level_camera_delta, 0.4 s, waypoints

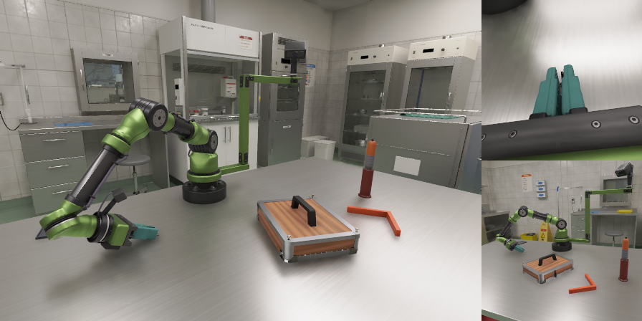R -241 366 632, 60 47 66, 74 0 -67, 8. Camera 386, 0 25 97, 100 -1 0

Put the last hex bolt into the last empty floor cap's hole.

R506472501498500503499
